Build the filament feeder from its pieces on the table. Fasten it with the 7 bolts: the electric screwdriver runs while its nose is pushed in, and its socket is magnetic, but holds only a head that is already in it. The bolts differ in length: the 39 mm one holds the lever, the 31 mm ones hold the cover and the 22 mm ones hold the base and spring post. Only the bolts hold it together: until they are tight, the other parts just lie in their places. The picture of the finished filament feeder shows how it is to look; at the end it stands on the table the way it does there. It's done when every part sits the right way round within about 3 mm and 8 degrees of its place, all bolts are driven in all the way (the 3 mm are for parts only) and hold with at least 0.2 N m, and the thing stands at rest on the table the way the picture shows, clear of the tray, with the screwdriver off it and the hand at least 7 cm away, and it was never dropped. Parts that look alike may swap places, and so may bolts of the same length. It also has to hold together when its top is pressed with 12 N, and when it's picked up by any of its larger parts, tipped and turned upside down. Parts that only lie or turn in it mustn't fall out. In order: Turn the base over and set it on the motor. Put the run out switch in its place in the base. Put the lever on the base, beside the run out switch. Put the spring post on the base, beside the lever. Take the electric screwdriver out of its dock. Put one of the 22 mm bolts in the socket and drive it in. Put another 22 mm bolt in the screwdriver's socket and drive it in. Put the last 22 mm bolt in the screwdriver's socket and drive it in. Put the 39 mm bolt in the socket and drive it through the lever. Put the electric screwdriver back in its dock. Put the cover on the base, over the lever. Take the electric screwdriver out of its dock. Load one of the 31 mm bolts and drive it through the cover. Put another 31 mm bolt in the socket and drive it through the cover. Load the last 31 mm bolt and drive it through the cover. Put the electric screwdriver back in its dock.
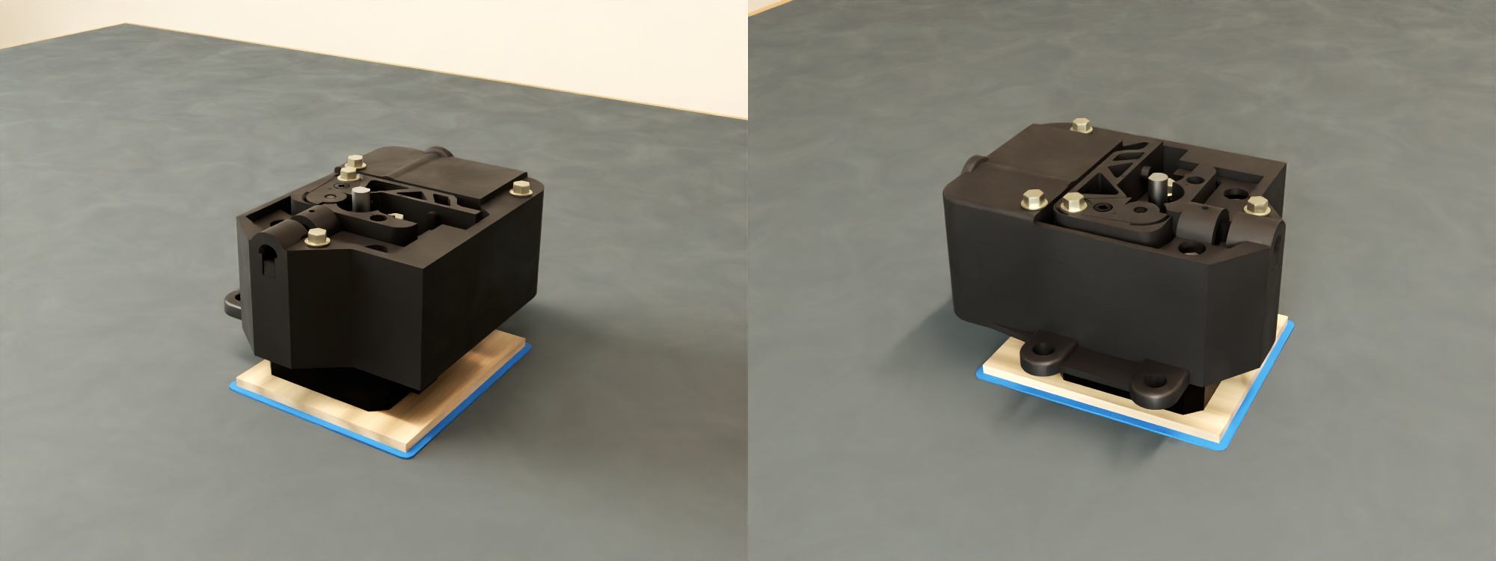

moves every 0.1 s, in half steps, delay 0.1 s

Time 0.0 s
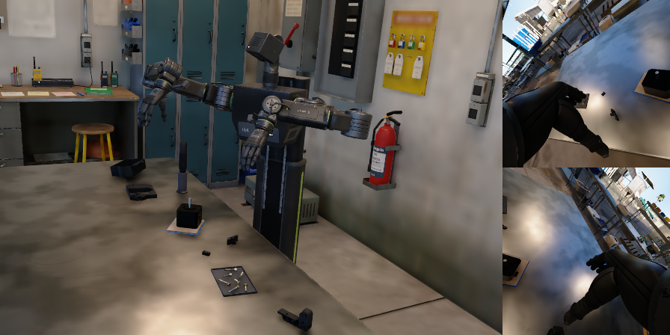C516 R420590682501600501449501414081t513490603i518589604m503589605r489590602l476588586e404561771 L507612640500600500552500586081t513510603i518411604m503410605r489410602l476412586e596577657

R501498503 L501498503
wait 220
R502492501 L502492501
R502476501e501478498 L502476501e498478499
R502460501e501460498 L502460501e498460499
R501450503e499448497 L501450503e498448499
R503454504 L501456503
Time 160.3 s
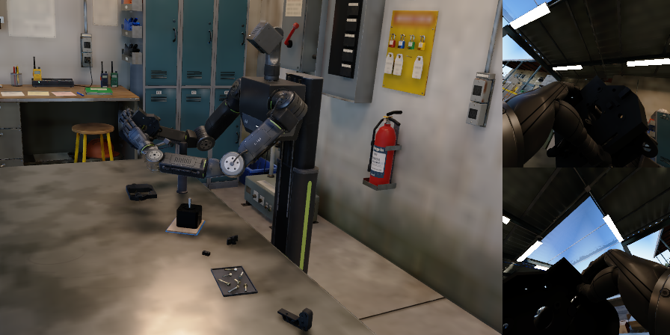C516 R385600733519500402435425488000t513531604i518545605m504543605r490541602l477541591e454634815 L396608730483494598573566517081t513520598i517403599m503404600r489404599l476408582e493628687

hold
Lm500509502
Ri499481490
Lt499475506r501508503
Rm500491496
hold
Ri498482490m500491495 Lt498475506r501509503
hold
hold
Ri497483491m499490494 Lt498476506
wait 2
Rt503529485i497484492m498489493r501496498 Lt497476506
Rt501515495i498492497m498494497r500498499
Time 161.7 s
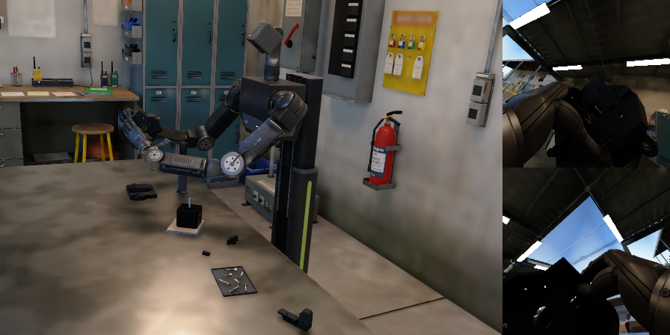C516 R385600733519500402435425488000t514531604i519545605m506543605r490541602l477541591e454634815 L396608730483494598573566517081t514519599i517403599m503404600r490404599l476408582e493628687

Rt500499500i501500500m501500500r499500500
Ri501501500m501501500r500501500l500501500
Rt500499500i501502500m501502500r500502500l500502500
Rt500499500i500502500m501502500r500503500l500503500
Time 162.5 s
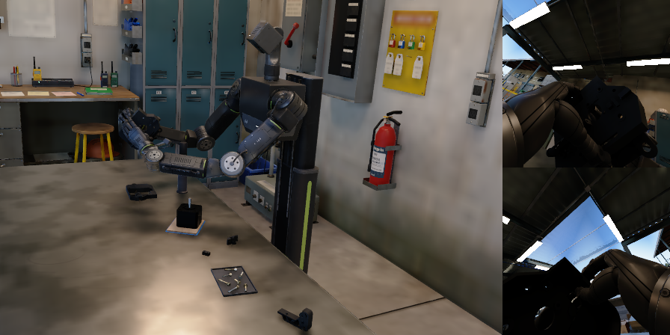C516 R386600733519500402435425488016t514524604i519553605m507552605r490551602l477550592e454634815 L396608730483494598573566517081t513519599i517403599m503404600r490404599l476408582e493628687

Ri499506500m498507500r500507500l500508500 Lm501510502
Rt500499500m498503500l501505500
Ri499501500m498501500
hold
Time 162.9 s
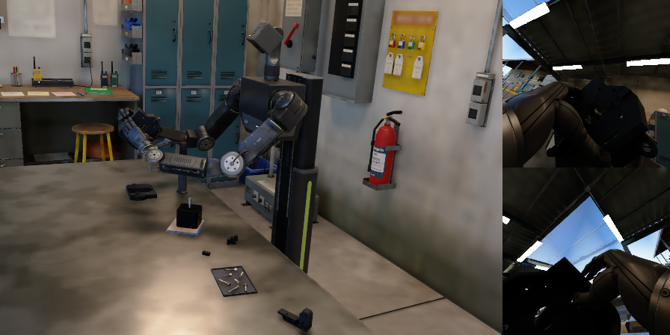C516 R386600733519500402435425488032t513517604i518561605m504561605r490562602l477562592e454634815 L396608730483494598573566517081t513519599i517403599m504404600r490404599l476408582e493628687

Lm500510502
R502498511 Lt498476506
R497498530
R492498550
R491500562e504500516
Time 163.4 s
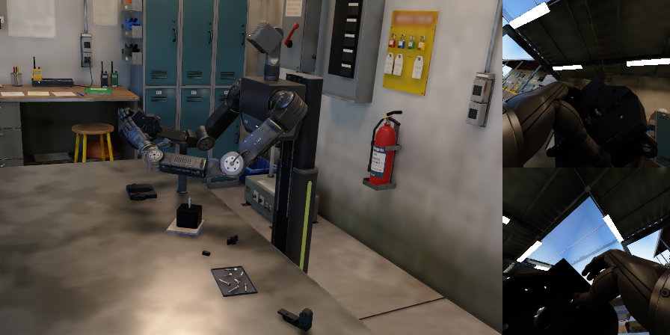C516 R385600735519500402435425488032t513517604i518561605m503561605r490562602l477563592e454634816 L396608730483494598573566517081t513519599i517403599m503404600r490404599l476408582e493628687

R491500562 Lt499476506
R493500556
R494498540
Lr500509503
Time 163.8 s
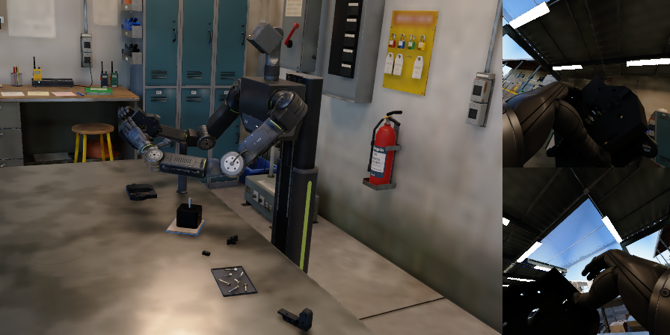C516 R383600745519500402435425488032t513517604i518561605m503561605r490562602l477563592e456634819 L396608730483494598573566517081t513519599i517403599m503404600r490404599l476408582e493628687

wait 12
Lr501509503
hold
hold
hold
Lm500511503
hold
hold
Lt498476506
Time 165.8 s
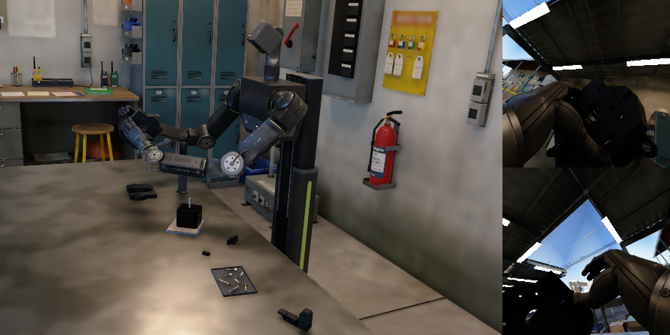C516 R382600748519500402435425488032t513517604i518561605m503561605r490562602l477563592e456634820 L396608730483494598573566517081t513519599i517403599m503404601r489404599l476408582e493628687

hold
hold
hold
hold
hold
hold
hold
hold
hold
hold
Li500516505
hold
hold
hold
Lm501511502
hold
hold
hold
Lr501510503
hold
hold
Lr501509503
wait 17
Lm500511502
hold
hold
hold
hold
hold
hold
hold
hold
Lr500510503
hold
hold
hold
Lr501509503
hold
hold
Li500517505r501510503
hold
hold
hold
hold
hold
hold
hold
hold
hold
hold
hold
hold
hold
hold
hold
hold
L511498490496500499500
L520498476489498495500
L533496457477496492500e537502427
L546496437470494488500
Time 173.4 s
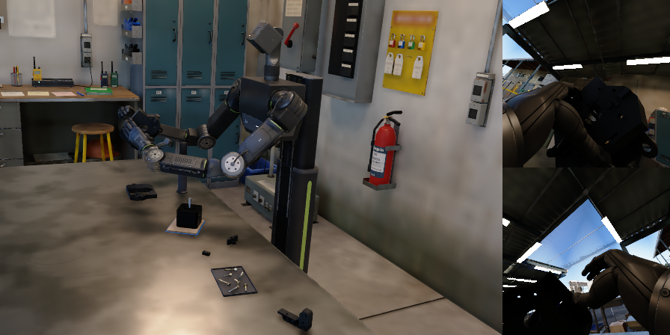C516 R382600748519500402435425488032t513517604i518561605m503561605r490562602l477563592e456634820 L397608729483496598574566515081t513519599i517403599m503404601r489404599l476408582e494628685

L555496427462492487500
L560496422461492484500
L560496422459492484500e562448375
L558496422459492484500
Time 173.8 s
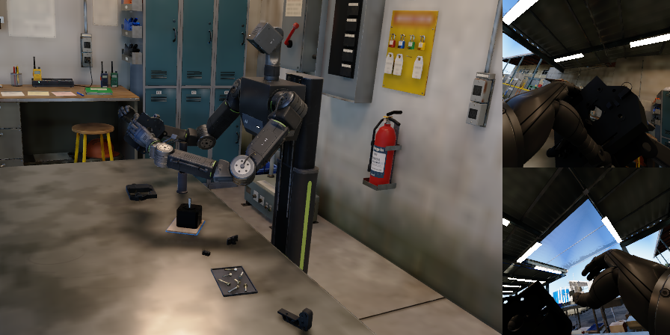C516 R382600748519500402435425488032t513517604i518561605m503561605r490562602l477563592e456634820 L404609719479514597578563507081t513519599i517403599m503404601r489404599l476408582e504627667

L558498422456492485500
L561500420456492485500
L561502420457492483500e561412412
L559508420457492483500
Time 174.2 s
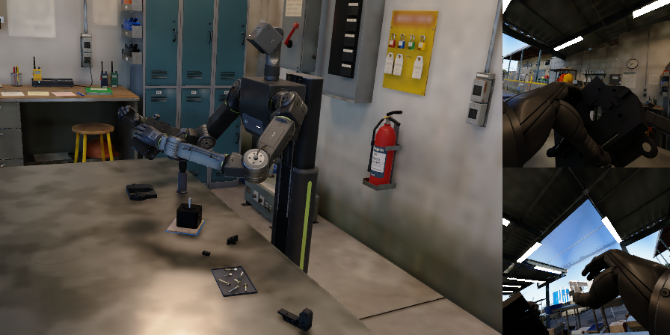C516 R382600748519500402435425488032t513517604i518561605m503561605r490562602l477563592e456634820 L414610705477542588584554496081t513519599i517403599m503404601r489404599l476408582e515615647

L556514421457492483500
L556518421457492483500
L556520423457492483500e554428458
L556522423457492483500
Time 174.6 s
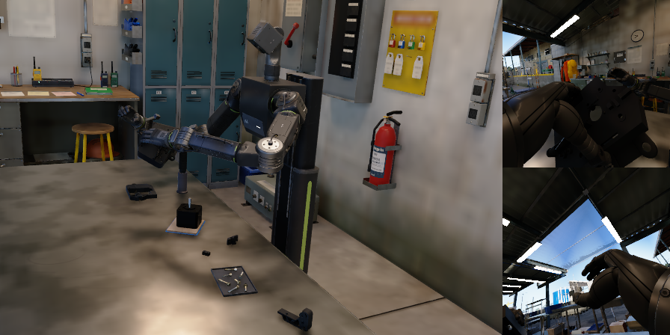C516 R383600748519500402435425488032t513517604i518561605m503561605r490562602l477563592e456634820 L424613691478565573589544488081t513519599i517403599m503404601r489404599l476408582e525601636

L556528423457492483500
L556532423457492483500
L557538426457492483500
L557542426457492483500
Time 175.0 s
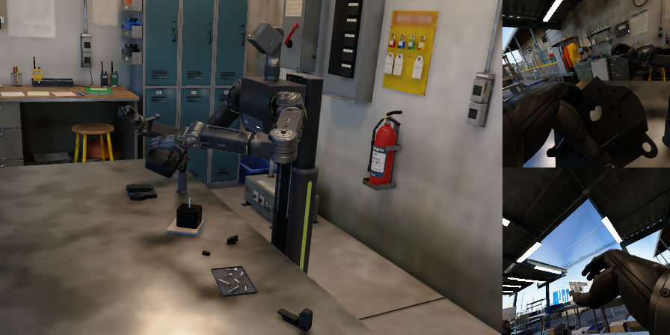C516 R383600748519500402435425488032t513517604i518561605m503561605r490562602l477563592e456634820 L433619677482582554593531483081t513519599i517403599m503404601r489404599l476408582e535592631

L559546428455492483500
L559548426455492483500t497476506
L559548426457492481500
L558548424457492481500
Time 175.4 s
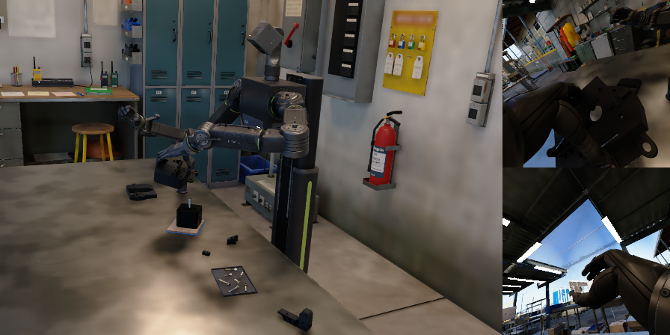C516 R383600748519500402435425488032t513517604i518561605m503561605r490562602l477563592e456634820 L443627664488595530597518482081t513519599i517403599m503404601r489404599l476408582e543587629

L554552429459492484500e531484499
L548556438465494485500
L535560457474496489500
L520562478
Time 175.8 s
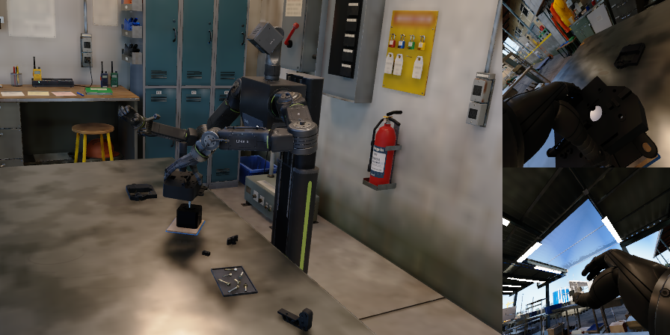C516 R383600748519500402435425488032t513517604i518561605m503561605r490562602l477563592e456633820 L452636651497600507599504484081t513519599i517404599m503404601r489404599l476408582e549584629

L508554494
L502540500t498476506
L501526502
L501514502
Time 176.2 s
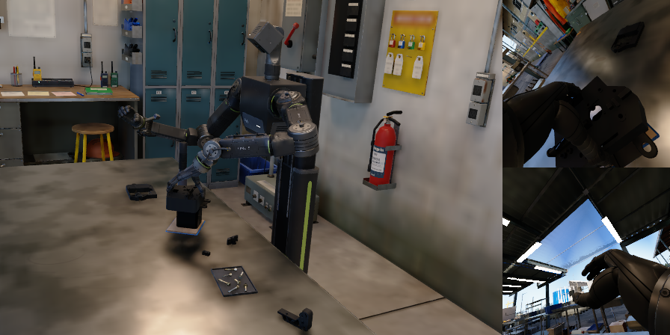C516 R383600748519500402435425488032t513517604i518561605m503561605r490562602l477563592e456633820 L454646648500600501599500485081t513519599i517404599m503404601r489404599l476408582e549586629

L501506502
hold
L501498502498500500500
hold
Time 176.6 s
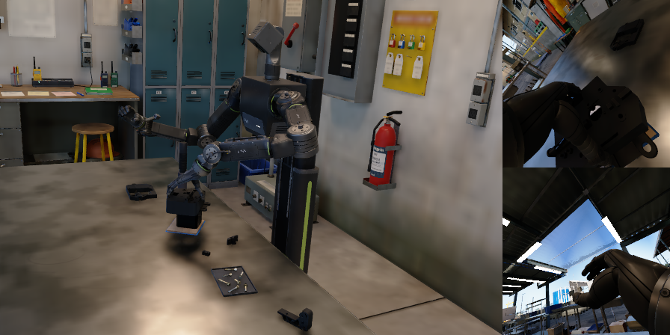C516 R383600748519500402435425488032t513517604i518561605m503561605r490562602l477563592e456633820 L454648648500600501599501485081t513519599i517404599m503404601r489404599l476408582e549587629

Li500517505
hold
hold
L502498500
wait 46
Lm501510502
hold
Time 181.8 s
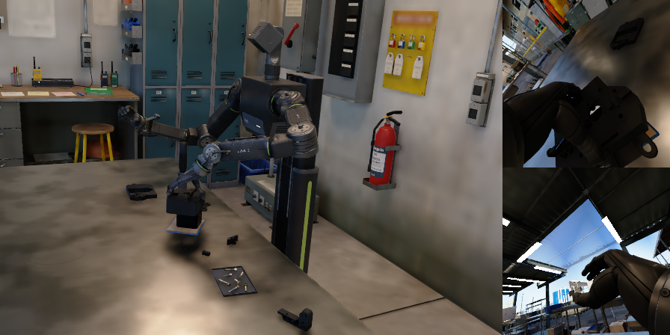C516 R383600748519500402435425488032t513517604i518561605m503561605r490562602l477563592e456633820 L455648648500600501599500485081t513519599i517404599m503404601r490404599l476408582e549587629

hold
Lt499476506r500510503
hold
hold
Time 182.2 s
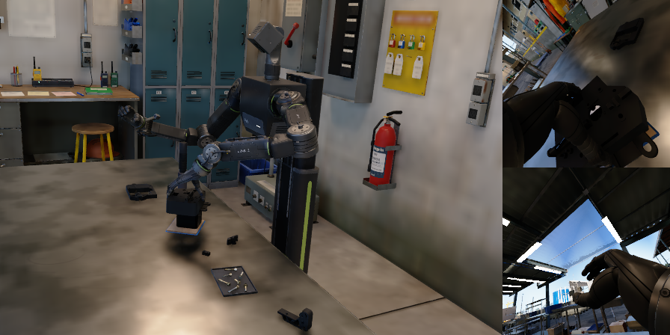C516 R383600748519500402435425488032t513517604i518561605m503561605r490562602l477563592e456633820 L455648648500600501599500485081t513519599i517404599m504404601r490404599l476408582e549587629

hold
hold
hold
Lt497476506
Li500518505
hold
hold
hold
hold
hold
Lr501509503
hold
hold
hold
Lt496476506
hold
hold
hold
Lt497476506
hold
hold
hold
hold
hold
Lt498476506
hold
hold
hold
hold
hold
hold
hold
Lm500510502
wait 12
Lt499476506
hold
hold
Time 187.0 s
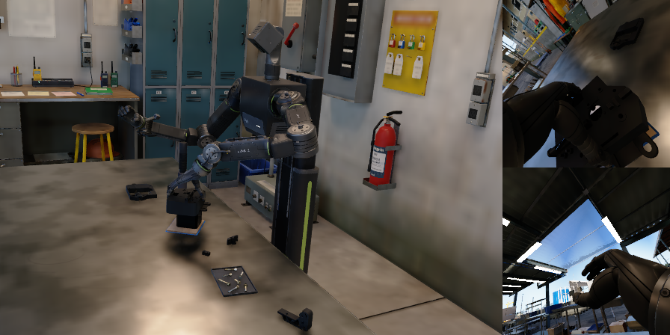C516 R383600748519500402435425488032t513517604i518561605m503561605r490562602l477563592e456633820 L455648648500600501599500485081t513519599i518404599m504404601r490404599l476408582e549587629

hold
hold
hold
hold
Lt497476506
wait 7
L501498502
L501502502
L500506502502500500500
L500510500
L500512500t496476506
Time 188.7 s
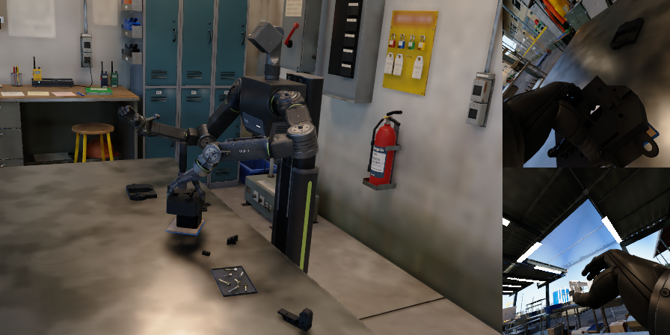C516 R383600748519500402435425488032t513517604i518561605m503561605r490562602l477563592e456633820 L454649648500600501599500485081t514519599i518404599m504404601r490405599l476408582e549587629

L502512500
L501512502
L501512502
L501512502
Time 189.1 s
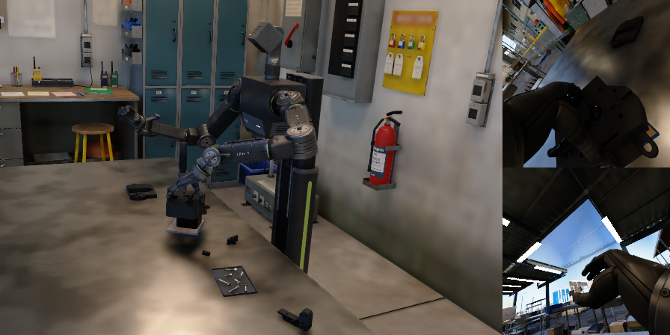C516 R383600748519500402435425488032t513517604i518561605m503561605r490562602l477563592e456633820 L454651648500600501599500485081t513519598i518404599m504404601r490405599l476408582e548588630

L502512500
L502512500
L502512500
L500514502
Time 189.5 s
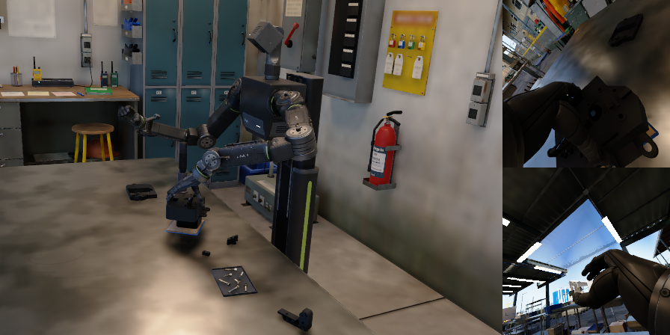C516 R383600748519500402435425488032t513517604i518561605m503561605r490562602l477563592e456633820 L454654648500600502599500485081t513519598i518404599m504404601r490405599l476408582e548589630

L500512502t497476506
L498512500
L498508500
L499508498
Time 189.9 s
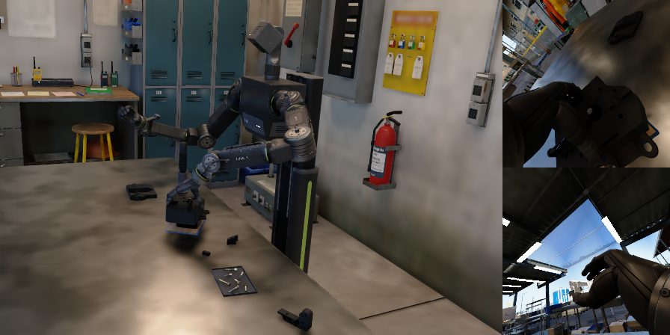C516 R383600748519500402435425488032t513517604i518561605m503561605r490562602l477563592e456633820 L454656648500600501599500485081t513519598i518404599m504404601r490405599l476408582e547590630

hold
L500504500
L502504500
hold
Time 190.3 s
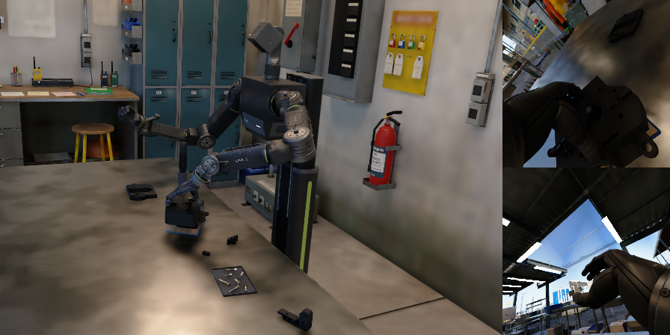C516 R383600748519500402435425488032t513517604i518561605m503561605r490562602l477563592e456633820 L454658647500600501599500485081t513519598i518404599m504404601r490405599l476408582e547591630

L504502501
L506500501
L508500500
L510500500
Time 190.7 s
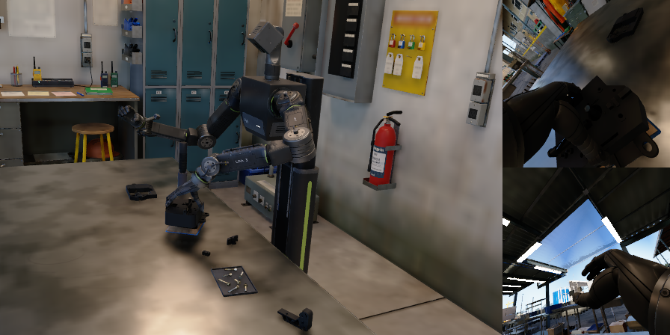C516 R383600748519500402435425488032t513517604i518561605m503561605r490562602l477563592e456633820 L454659647500600501599501485081t513519598i518404599m504404601r490405599l476408582e547591630

hold
L506502501
L501502502
L501502502
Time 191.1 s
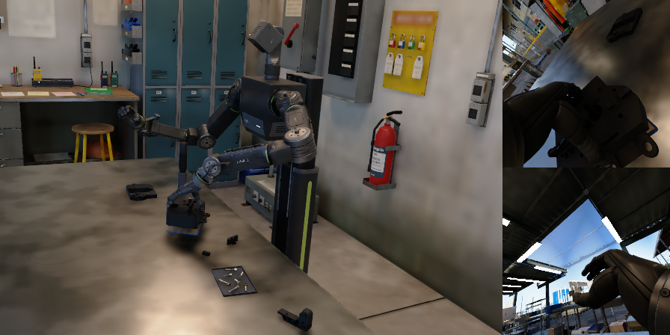C516 R382600748519500402435425488032t513517604i518561605m503561605r490562602l477563592e456633820 L455659647500600501599501485081t513519599i518404599m504404601r490404599l476408582e547591630

L500502502
L498502501
Lt498476506
Lt502465505i499515505m500506501r500503501l500503502
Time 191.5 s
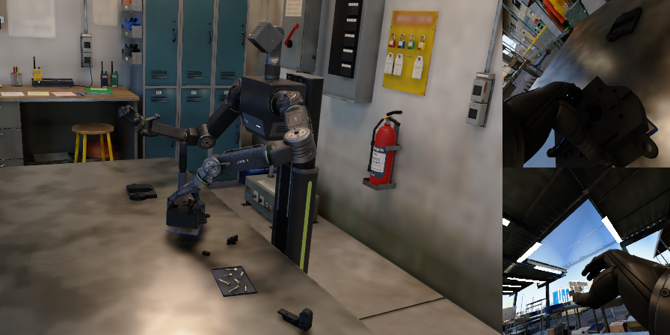C516 R383600748519500402435425488032t513517604i518561605m503561605r490562602l477563592e456633820 L455659647500600501599500485081t512516600i518407600m504407602r490408601l476408582e547591630

Lt502464505i499516505r500504501
Lm500507501l500503502
Lt501465504i500519505m500508502
Lm500509502l500501501
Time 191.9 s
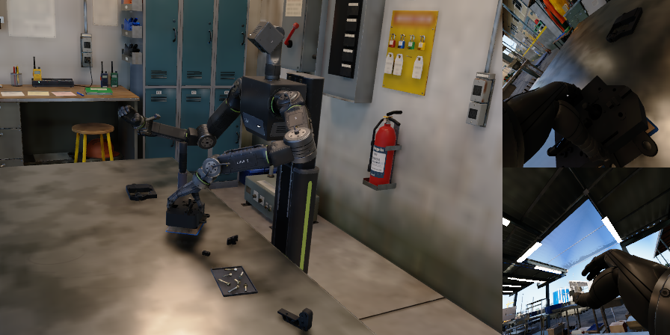C516 R383600747519500402435425488032t513517604i518561605m503561605r490562602l477563592e456633820 L455659647499600502599501485081t514514601i517405600m504406602r490406600l476411584e547591630

L498502501t500465503
hold
hold
Lt499463503i500522506m500512502r499506502
L495506503t499466503i500521506m500511502r499505502
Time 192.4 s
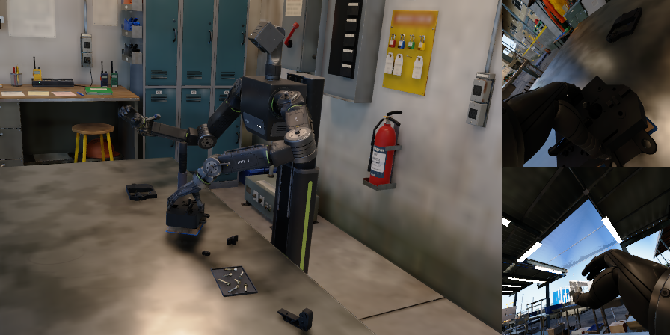C516 R383599748519500402436425488032t513517604i518561605m503561605r490562602l477563592e456633820 L455659647500600502599501484081t515514602i517403600m503404602r490405600l476412585e547591630

Lt499482504i500510503m500503499r499499499l500495497
Lt500502499i501497498m500494495r500494495l500491493
Lt498511493i501491494m501490493r500489492l499489490
Lt497511492i501491494m500490494
Lt499510492m500494497l499495495
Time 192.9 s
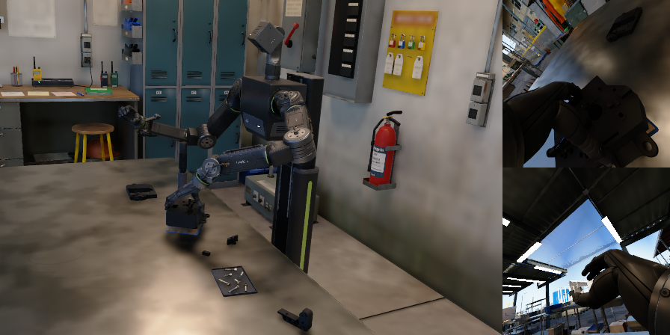C516 R383600748519500402435425488032t513517604i518561605m503561605r490562602l477563592e456633820 L454660647500600502599500484081t515522598i518398596m503397597r490397594l476403579e546592630

Lt497505494m500498499
Lt499502498l499497497
L504492501t499499501
L501480502l499497497
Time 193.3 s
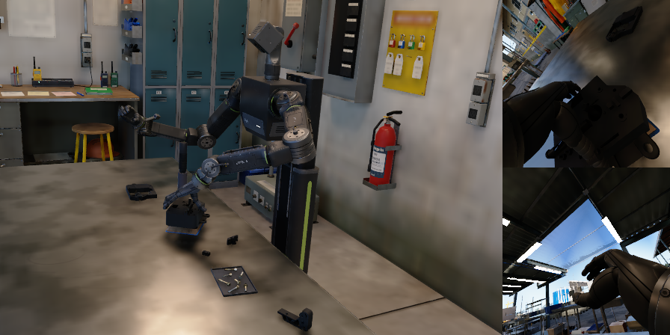C516 R383600748519500402435425488032t513517604i518561605m503561605r490562602l477563592e456633820 L454660647500600501599500484081t512529591i518394593m503394595r490394592l476401577e546592630

L500466502l500497497
L500454502l500498498
L500450500
L502452500
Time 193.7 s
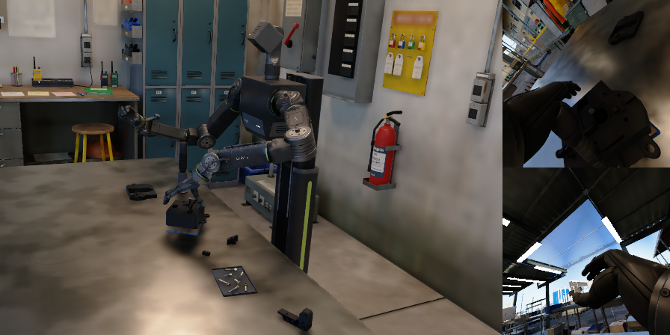C516 R383600748519500402435425488032t513517604i518561605m503561605r490562602l477563592e456633820 L454656647500600501599500485081t512528593i518394593m503394595r490394592l475398574e547590630

L502462499
hold
hold
hold
